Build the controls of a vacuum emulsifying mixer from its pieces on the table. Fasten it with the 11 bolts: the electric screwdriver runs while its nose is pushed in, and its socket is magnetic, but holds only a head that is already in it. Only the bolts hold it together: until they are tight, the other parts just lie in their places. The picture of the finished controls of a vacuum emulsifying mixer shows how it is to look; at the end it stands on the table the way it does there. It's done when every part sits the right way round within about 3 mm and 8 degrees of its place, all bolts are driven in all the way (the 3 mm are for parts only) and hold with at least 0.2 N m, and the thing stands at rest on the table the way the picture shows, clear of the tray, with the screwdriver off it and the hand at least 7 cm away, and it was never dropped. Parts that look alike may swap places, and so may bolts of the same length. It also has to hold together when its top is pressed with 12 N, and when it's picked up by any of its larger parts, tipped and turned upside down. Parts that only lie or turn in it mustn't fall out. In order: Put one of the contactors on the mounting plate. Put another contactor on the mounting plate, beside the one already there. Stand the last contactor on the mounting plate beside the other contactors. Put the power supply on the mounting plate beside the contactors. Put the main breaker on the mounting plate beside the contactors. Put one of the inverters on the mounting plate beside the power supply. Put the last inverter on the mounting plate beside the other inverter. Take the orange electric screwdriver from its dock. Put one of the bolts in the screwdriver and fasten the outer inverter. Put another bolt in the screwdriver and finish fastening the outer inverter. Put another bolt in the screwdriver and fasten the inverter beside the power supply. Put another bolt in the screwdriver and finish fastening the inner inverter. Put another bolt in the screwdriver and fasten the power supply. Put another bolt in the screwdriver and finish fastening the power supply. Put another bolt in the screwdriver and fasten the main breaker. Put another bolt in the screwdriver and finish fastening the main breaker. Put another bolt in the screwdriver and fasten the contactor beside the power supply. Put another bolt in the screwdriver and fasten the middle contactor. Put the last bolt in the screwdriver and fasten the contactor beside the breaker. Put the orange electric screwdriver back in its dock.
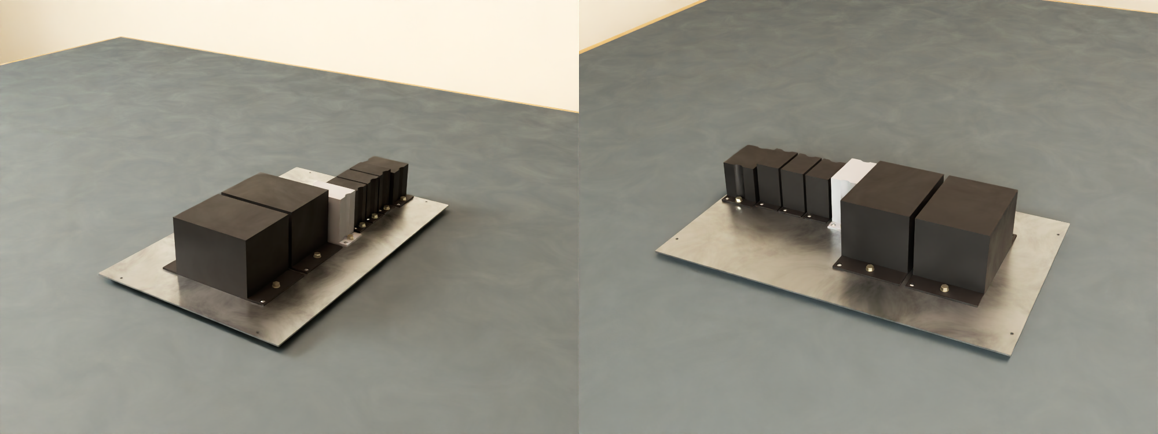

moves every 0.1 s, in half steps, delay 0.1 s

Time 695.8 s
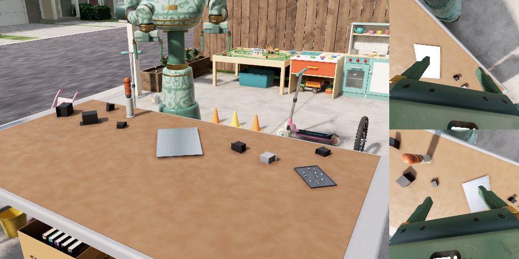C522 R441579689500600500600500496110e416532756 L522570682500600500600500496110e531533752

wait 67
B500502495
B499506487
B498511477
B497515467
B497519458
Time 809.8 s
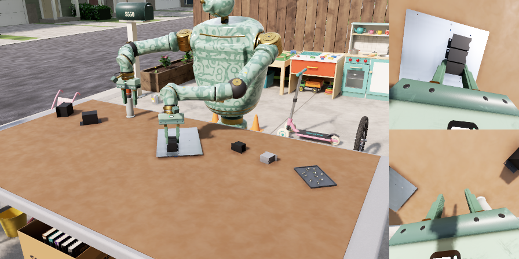C522 R415633681500600500409500542050e408577753 L471658612502594466400499492035e542603636

hold
hold
Le499514511
hold
hold
hold
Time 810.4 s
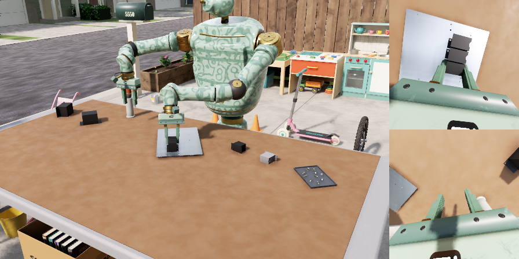C522 R415633681500600500409500542050e408577753 L471658612502594466400499492035e542605637

hold
hold
hold
hold
hold
L502498501500500500515
L502496501
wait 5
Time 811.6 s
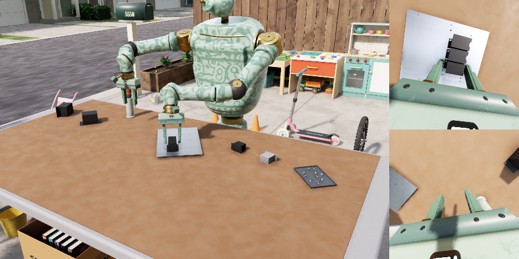C522 R415633681500600500409500542050e408577753 L471657612502594466400499492050e542605637

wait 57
L499494502
L500486504
L500470509
L502454514500502500500
L509450513504506497500
L525460503505512494500
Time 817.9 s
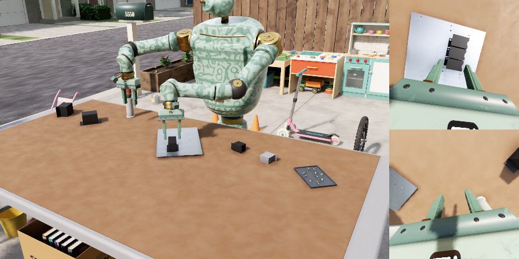C522 R415633681500600500409500542050e408577753 L471652614501594466400499493050e542604636

L548474487509520491503
L573484473511530485500
L590490465517538484500
L596490461519542483500
L599490459519544483505
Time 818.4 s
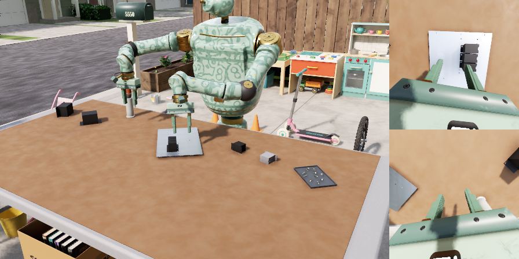C522 R415633681500600500409500542050e408577753 L485645610503596473401507514053e554604628

L602492458521546483500
L603496456523544484503
L604498454522538486500
L602498453524530487503
L602502453527522486500
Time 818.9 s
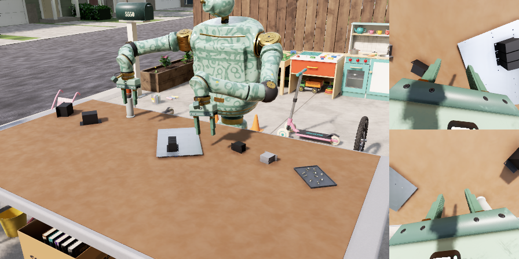C522 R415633681500600500409500542050e408577753 L510643599508599489416513552061e575603620

L600508452527514484500e553472481
L599514450527508484500
L598514451527506484500
L597514453527506486500e526472488
L597510453527506486505
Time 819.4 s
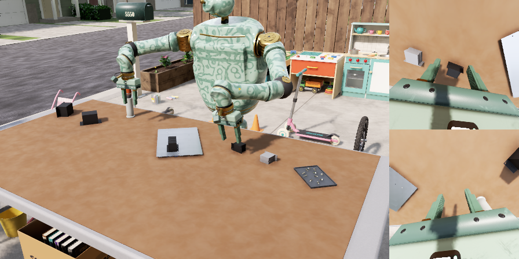C522 R415633681500600500409500542050e408577753 L536646587521597511425508566064e588598616

L598508451525504485500e505468489
L589506456524504487500
L576504461521504488500e480474491
L557504469515504492500
L536502480508502493500
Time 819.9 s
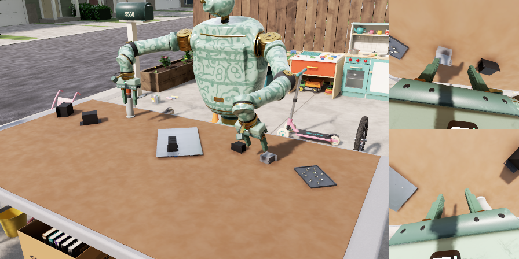C522 R415633681500600500409500542050e408577753 L560648575532589532428501570069e588590613

L520502490504502495503
hold
L503500499500500500494
hold
hold
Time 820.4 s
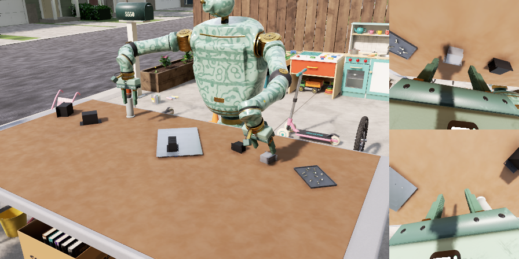C522 R415633681500600500409500542050e408577753 L565649572535586536429499571066e585589613

L499498502
hold
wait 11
L502502501
L504508502
L506518505
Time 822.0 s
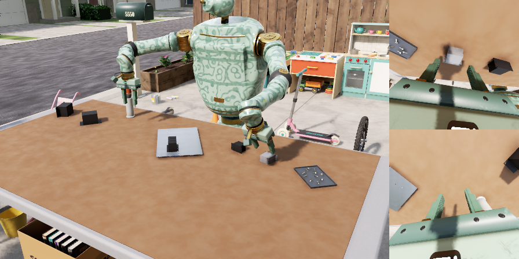C522 R415633681500600500409500542050e408577753 L565649572535587536429499570066e585590613

L511528510500502500500
L515536511
L517538515
L515534516
L514526513
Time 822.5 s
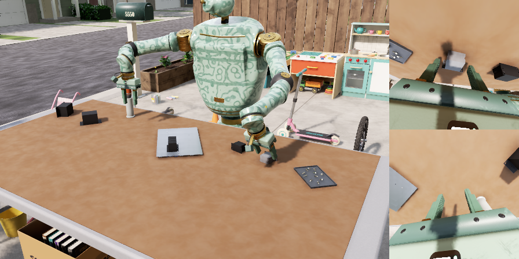C522 R415633681500600500409500542050e408577753 L568656575535586536430499571066e588594614

L509516509
hold
L502502501
L500500500500500500460
L499500502500500500460
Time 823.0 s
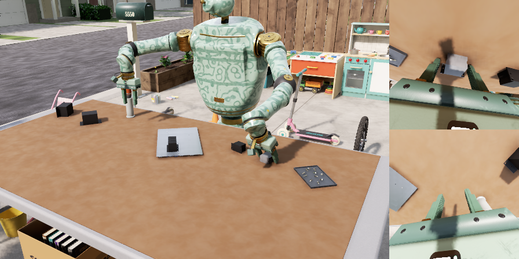C522 R415633681500600500409500542050e408577753 L570660576535586536430500571066e590596615

L499498502500500500460
L502498501500500500490
L502498501500500500490
L500500500500500500490
hold
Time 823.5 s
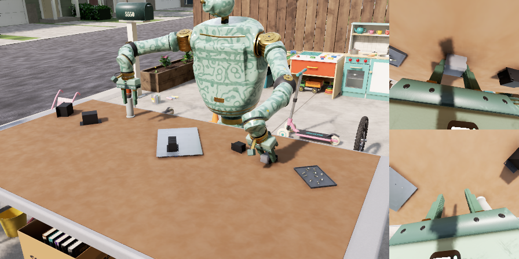C522 R415633681500600500409500542050e408577753 L570660576535586536430500571041e590596615

hold
hold
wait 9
L502496501
R494500499 L501488503
R486498496 L499476502
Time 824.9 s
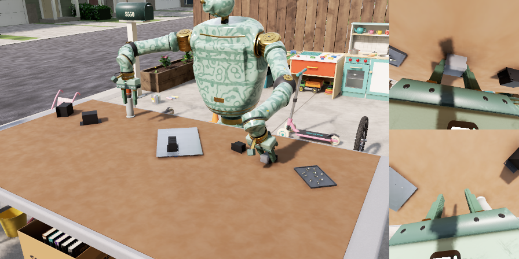C522 R415633681500600500409500542050e408577753 L570660576536586536430500571041e590596615

R479498492 L497460501498500499500
R470498488 L495452497494498499500
R460498486 L487456494484494501500
R452498484 L475466492471488502500
R448500484 L458476491454482505500
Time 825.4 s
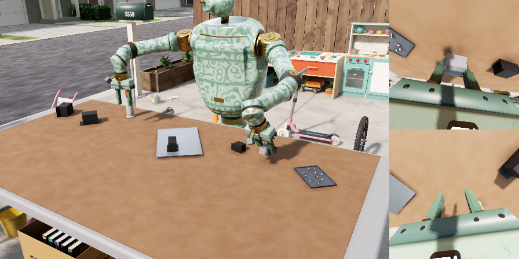C522 R407633678501600500409500542050e408578751 L568650576534589529428506569041e595592614

R450502483 L444484487439478507500
R458500487 L438484482433474510500
R468498489 L432482479429472515500
R479498492 L432480479429472519500
R491498496 L430480480427474523500
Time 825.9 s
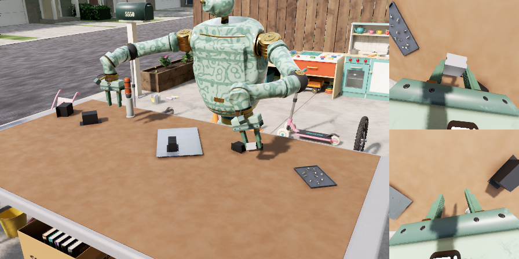C522 R396633674501600500409500542050e408578746 L552646571526595482413531540041e602592615

L432478481429476528500
R500500500 L431476483430476531500
L432472481431478534500
L434472484435482535500
L444474487443486533500
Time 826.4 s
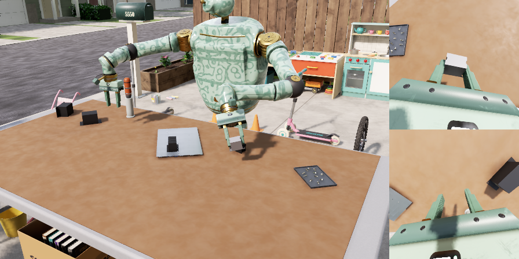C522 R396633673500600500409500542050e408579745 L534640566512572432402518502041e599598617

L458480491455490525500
L473488496470494517500
L486494498482498509500
L494496499
hold
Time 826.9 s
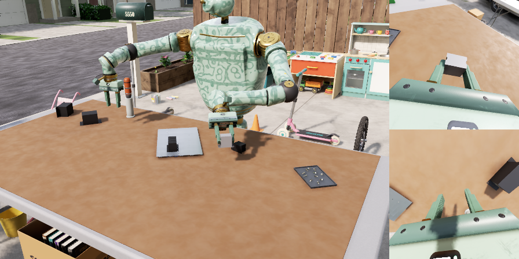C522 R396633673500600500409500542050e408579745 L526636564506551414400500492041e594603619

L502500501500500500500
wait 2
B500499500
L500498500 B499495500
B497488500
B495480500
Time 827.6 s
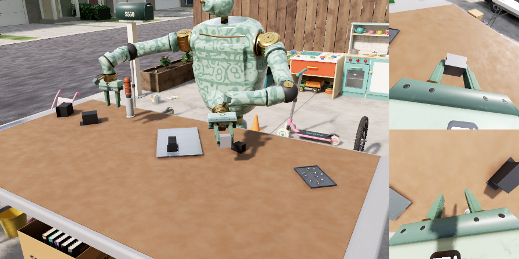C522 R395633674500600500409500542050e408579745 L525636565506551414400500492041e593603619

B493472500
B491465500
B490459499
B489455499
B488450500
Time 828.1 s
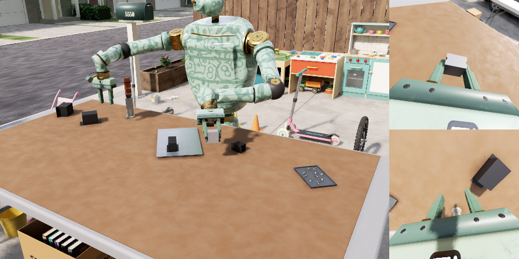C522 R382633687500600500409500542050e397579757 L512636577506551414400500493041e582603631

B487447500
B487446499
B487445499
B487446500
B487448500
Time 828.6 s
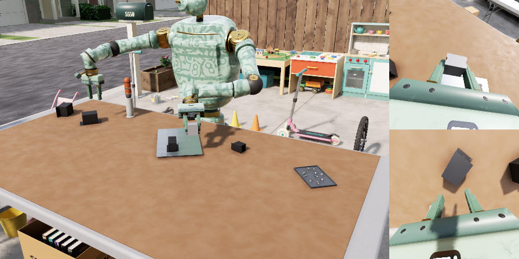C522 R362633708500600500409500542050e377579777 L492636598506551414400500493041e562603650

B488451499
B489456500
B491461500
B492467500
B494475499
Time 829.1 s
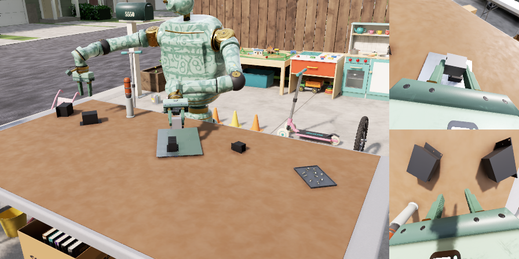C522 R346633725500600500409500542050e360579795 L475636615506551414400500493041e545603668

B496482499
B498490500
hold
hold
hold
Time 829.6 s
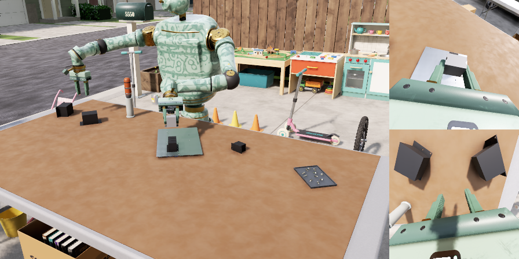C522 R341633730500600500409500542050e354579801 L470636620506551414400500493041e539603674

hold
hold
hold
hold
hold
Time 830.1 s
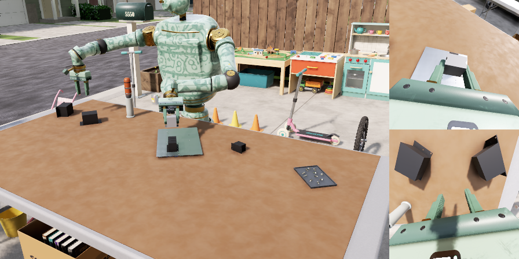C522 R341633730500600500409500542050e354579801 L471636620506551414400500493041e539603674

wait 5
L500504500
L498512499
L498532499
L500550500
L502564501
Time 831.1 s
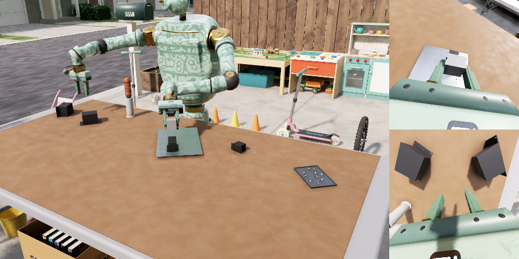C522 R341633730500600500409500542050e354579801 L470641619506551414400500493041e538604675

L502564501
L501550503
L501532503
L501516503
hold
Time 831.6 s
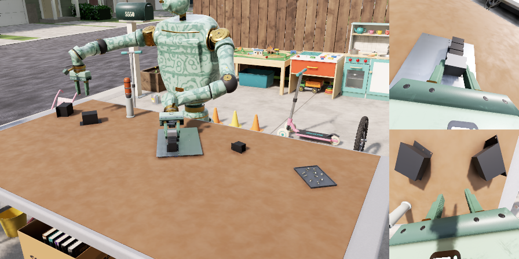C522 R341633730500600500409500542050e354579801 L471654619506550414400500493041e537608677

hold
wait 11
L500500500
L498502499499500502500
L499504497
L500504500
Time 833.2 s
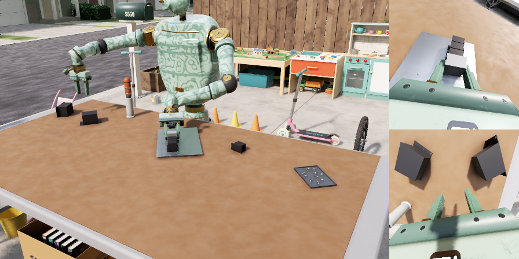C522 R341633730500600500409500542050e354579801 L470655619506550414400499493041e537609677

L500502500
hold
L500502500
L502502501
hold
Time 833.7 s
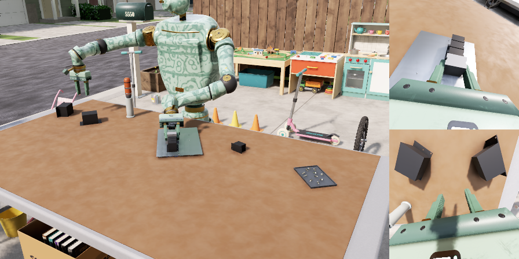C522 R341633730500600500409500542050e354579801 L470656619506550414400499493041e536609677

L502500501
hold
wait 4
Le503530521
hold
hold
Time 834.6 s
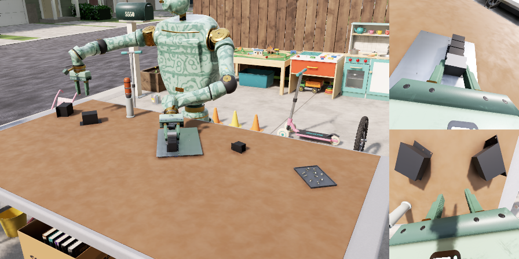C522 R341633730500600500409500542050e354579801 L470656619506551414400499493041e536611679

hold
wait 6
L500500500
L500502500
hold
hold
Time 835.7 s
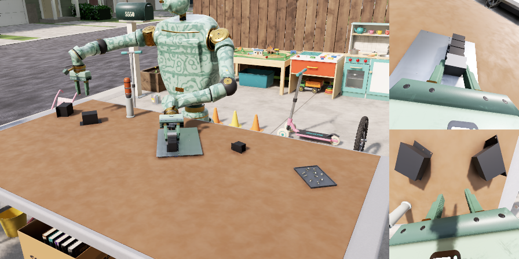C522 R341633730500600500409500542050e354579801 L470656619506550414400499493041e536613680

L503500499
hold
L504502502
hold
L501502503
L498502504
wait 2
L497502501
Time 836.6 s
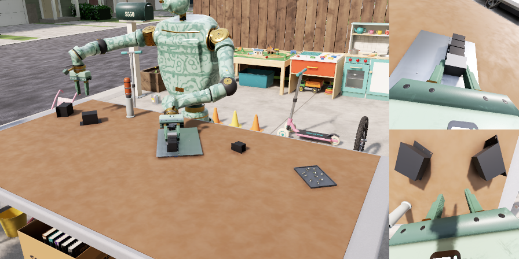C522 R341633730500600500409500542050e354579801 L470656619506550413400499493041e536613680

L498502499
hold
L500502500499500502500
hold
L502502501
hold
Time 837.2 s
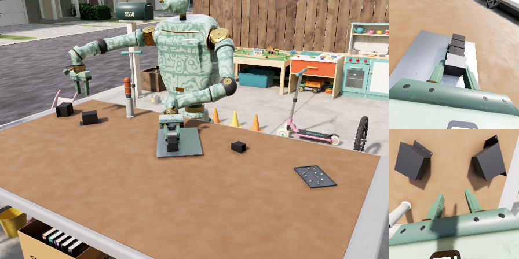C522 R341633730500600500409500542050e354579801 L470656619506550413400499493041e536613680

hold
hold
hold
Le501548540
hold
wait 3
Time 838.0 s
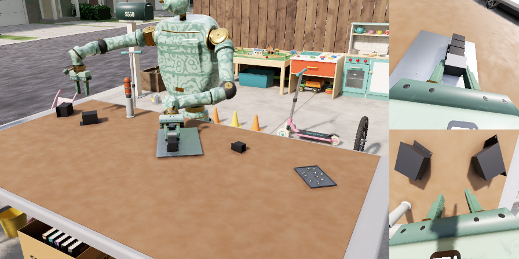C522 R341633730500600500409500542050e354579801 L470656619506550413400499493041e536619685

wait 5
L499500502
L499500502502500501515
hold
hold
hold
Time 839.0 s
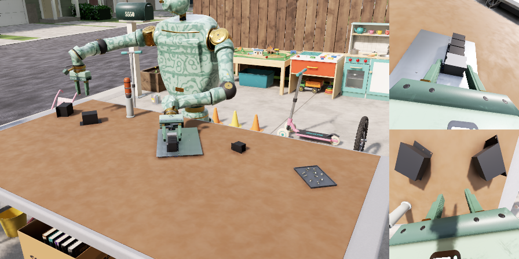C522 R341633730500600500409500542050e354579801 L470656619506550414400499493056e536619685

hold
L502498501
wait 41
L499494506
L499488515
L499480530499500502500
L499472544500498504500
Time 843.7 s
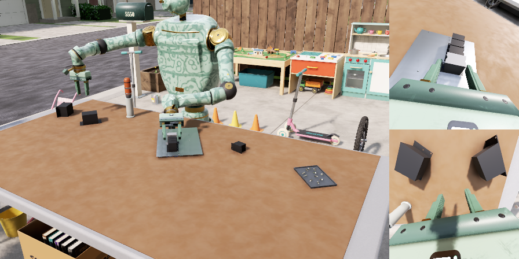C522 R341633730500600500409500542050e354579801 L470655621506550414400499493056e537619686

L503472541499492515500
L509474528500486529500
L516476512500478547500
L523478498501472563505
L526478492503468572500
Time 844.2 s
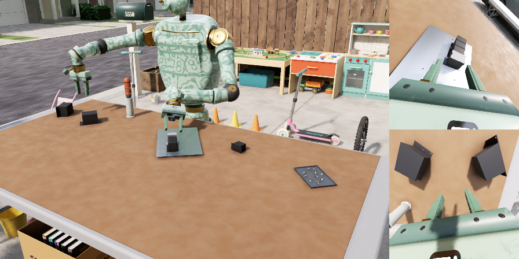C522 R341633730500600500409500542050e354579801 L472648628502551414406473481058e541623690

L528476493505466578500
L527476495507462579500
L527478495509462579500
L525478494510462578500
L528478493511462576500e519516529
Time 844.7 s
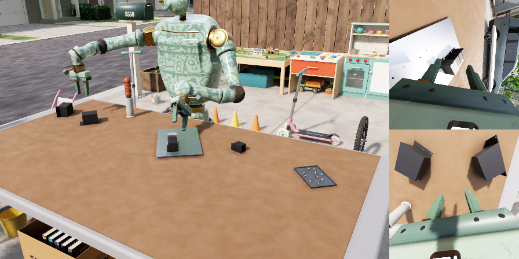C522 R341633730500600500409500542050e354579801 L479643627492555417456423454061e549628697

L528478493512462577500
L527476495514462578500
L527476495517460577500
L528478493518460575504
L529480494519460573500
